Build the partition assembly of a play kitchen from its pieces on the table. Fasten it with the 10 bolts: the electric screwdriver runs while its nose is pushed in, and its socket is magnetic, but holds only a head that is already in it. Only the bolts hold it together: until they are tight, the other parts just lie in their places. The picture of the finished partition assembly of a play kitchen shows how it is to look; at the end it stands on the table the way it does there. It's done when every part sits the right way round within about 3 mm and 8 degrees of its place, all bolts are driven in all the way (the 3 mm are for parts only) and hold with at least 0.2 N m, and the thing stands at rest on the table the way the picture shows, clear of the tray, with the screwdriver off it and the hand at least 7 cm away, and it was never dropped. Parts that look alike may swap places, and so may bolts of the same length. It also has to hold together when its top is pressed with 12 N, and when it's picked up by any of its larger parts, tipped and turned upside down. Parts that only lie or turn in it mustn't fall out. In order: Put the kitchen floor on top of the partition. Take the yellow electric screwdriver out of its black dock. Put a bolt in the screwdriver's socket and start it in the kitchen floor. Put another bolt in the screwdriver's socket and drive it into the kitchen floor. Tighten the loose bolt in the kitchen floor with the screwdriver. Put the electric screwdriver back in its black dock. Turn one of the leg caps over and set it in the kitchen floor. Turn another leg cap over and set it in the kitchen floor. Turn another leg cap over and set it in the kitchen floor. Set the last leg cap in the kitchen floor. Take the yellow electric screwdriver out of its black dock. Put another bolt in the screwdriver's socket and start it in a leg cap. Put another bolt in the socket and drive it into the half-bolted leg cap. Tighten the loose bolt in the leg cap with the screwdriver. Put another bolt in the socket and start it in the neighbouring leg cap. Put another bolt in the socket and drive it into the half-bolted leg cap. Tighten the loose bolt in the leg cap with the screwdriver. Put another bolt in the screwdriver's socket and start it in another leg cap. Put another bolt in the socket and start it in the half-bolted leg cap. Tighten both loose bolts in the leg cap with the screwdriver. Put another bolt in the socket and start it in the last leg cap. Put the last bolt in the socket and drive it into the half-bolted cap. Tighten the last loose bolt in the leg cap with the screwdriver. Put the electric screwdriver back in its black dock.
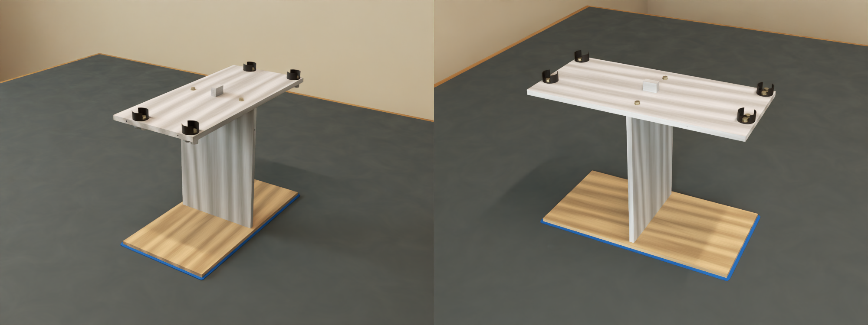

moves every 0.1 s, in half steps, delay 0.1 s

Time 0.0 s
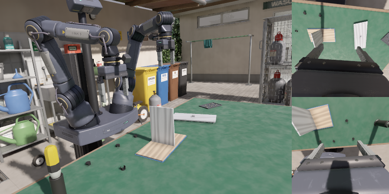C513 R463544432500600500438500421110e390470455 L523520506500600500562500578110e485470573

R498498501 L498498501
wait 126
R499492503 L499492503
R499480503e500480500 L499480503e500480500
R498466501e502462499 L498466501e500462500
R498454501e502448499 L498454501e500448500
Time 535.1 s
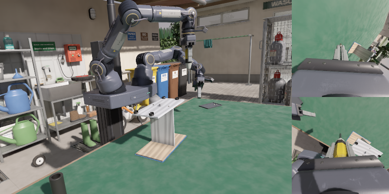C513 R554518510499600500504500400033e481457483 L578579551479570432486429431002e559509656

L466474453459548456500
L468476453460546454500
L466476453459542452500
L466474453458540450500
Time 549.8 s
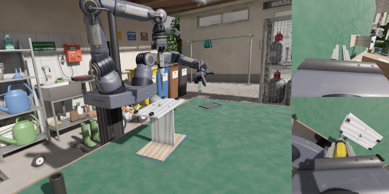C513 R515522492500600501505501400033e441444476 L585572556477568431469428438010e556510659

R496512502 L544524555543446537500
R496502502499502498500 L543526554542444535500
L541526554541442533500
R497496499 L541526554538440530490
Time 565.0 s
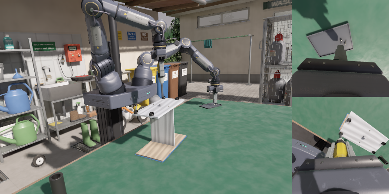C513 R515532492500600501504501400033e443446474 L623604603500600500600500509000e572492628

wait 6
L498502505
L498508512500502500500
L495512515
L494512513499504498500
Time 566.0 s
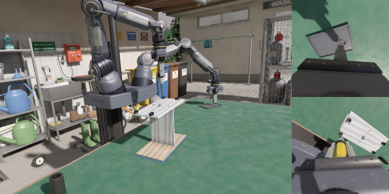C513 R515532492500600501504501400033e443446474 L623606604500600500600500508000e572493629

L495510509
L497508503
L498506501
L498504501
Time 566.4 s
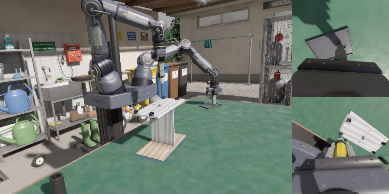C513 R515532492500600501504501400033e443446474 L622608606500600499600500507000e572495629

hold
L494502500
L491502499
L489502500
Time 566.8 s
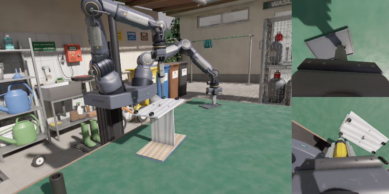C513 R515532492501600501504501400033e443446474 L622608606501600499600499507000e572494629

L487502501
L487500501
L489500500
L492500501
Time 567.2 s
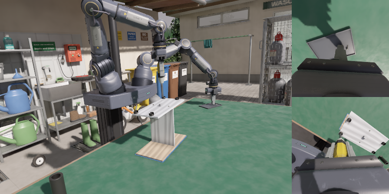C513 R515532492501600501504501400033e443446474 L620608606501600499600499507000e571494630

L494500500
hold
hold
L497498499
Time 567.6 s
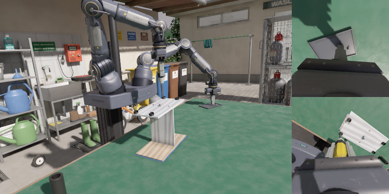C513 R515532492501600501504501400033e443446474 L620608606501600499600499507000e571493630

L498494501
L498492501
L498492501
hold
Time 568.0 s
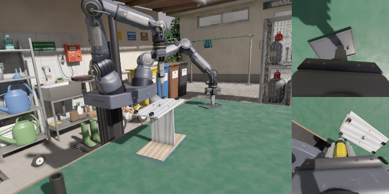C513 R515532492500600501504501400033e443446474 L620608606500600499600500507000e571493630

hold
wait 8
L499494498500500500514
L501484493498500501510
L504478490496500500500
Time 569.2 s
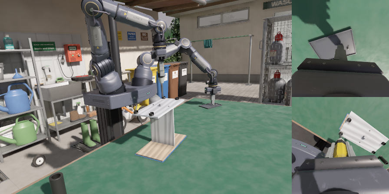C513 R515532492500600501504501400033e443446474 L620606605500600499600500507000e571492630

L506484489
L504492490497500499500
L503498492
hold
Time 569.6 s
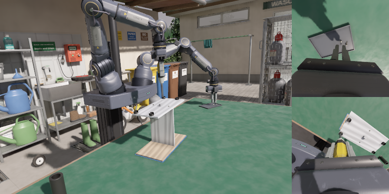C513 R515532492500600501504501400033e443446474 L622604604501600497600500507010e571492630

hold
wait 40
L497504499500506500500
L498514501498516501500
L498522501500518500500
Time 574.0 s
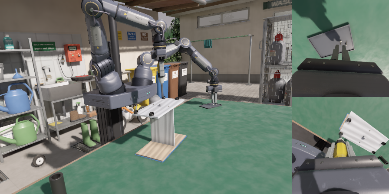C513 R515532492501600501504501400033e443446474 L622605603500600496600500503010e571494631

L497520499
L497514497500502500500
L499508498
hold
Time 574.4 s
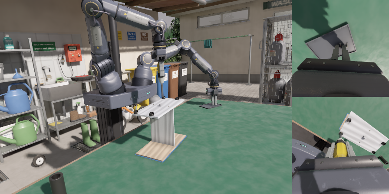C513 R515532492500600501504501400033e443446474 L622609604500600496600500497010e572497630

L497500499
L497500499500500500490
hold
hold
hold
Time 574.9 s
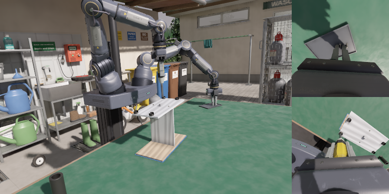C513 R515532492501600501504501400033e443446474 L622610604500600496600500497010e572497630

hold
hold
hold
hold
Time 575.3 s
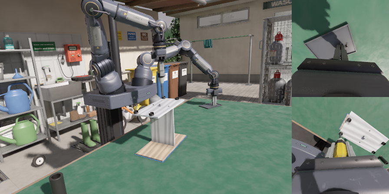C513 R515532492501600501504501400033e443446474 L622610603500600496600500497002e572497630

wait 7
R496500500
R498490501
R498486501
R500486500
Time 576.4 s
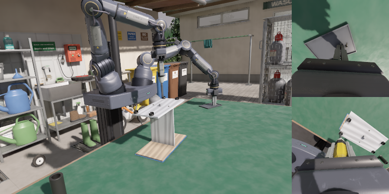C513 R515531492500600500504500400033e443446474 L622610603500600497600500497002e572497630

R501486497
R500490496
R502494495
R504496494
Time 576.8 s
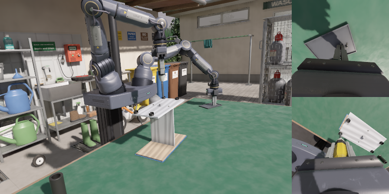C513 R516529491501600500504500400033e442446474 L622610603500600496600500497002e572497630

R505498496
R503500497
R499502498
R499502498
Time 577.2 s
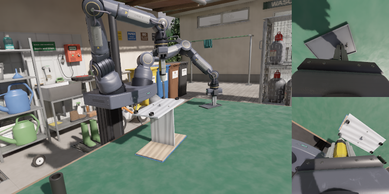C513 R517529491500600500504500400033e444446474 L622610603500600496600500497002e572497630

R497500499500510500500
R496500502500528500500
R496500500498550501500e503494503
R495500498500570500500
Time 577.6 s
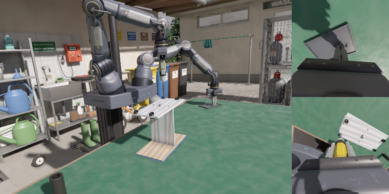C513 R517530491500600500484500401033e444446474 L622610603500600496600500497002e572497630

R497500497500582500500
R499496498498586501500
R499496498498586501500
R500496500498586501500
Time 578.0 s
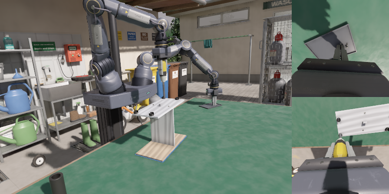C513 R517530491500600500431500428033e445443478 L622610603500600496600500497002e572497630

R496496502497580499500
R494496502497570499500
R494498500499534498500
R495498498500484500500e498506490
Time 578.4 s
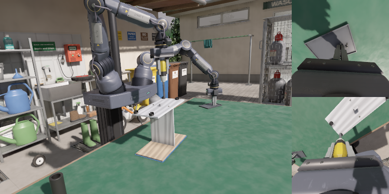C513 R517530491501600499406500466033e444441481 L622610603500600496600500497002e572497630

R495498498501436502500
R497498497499404503500
R497498499498392501500
R497498499498388501500
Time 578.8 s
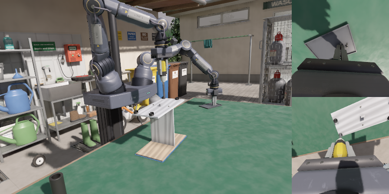C513 R517530491501600500442500419033e444444477 L622610603500600496600500497002e572497630

R497498499498390501500e502518473
R497498499498390501500
R497498499500418500500
R497498499500466500500
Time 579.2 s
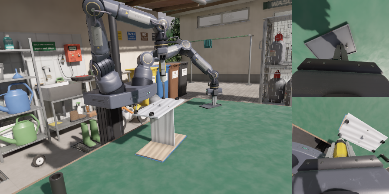C513 R517530491500600501511500401033e444447472 L622610603500600496600500497002e572497630

R496498500498506501500
R496498500498522501500
R496498500500522500500
hold
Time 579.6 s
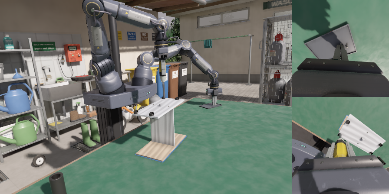C513 R517530491501600500502500400033e444446473 L622610603500600496600500497002e572497630

hold
hold
hold
hold
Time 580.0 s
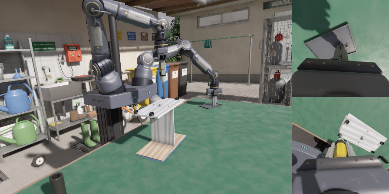C513 R517530491501600501501501400033e444446473 L622610603500600496600500497002e572497630

hold
hold
R496502500
R496510502
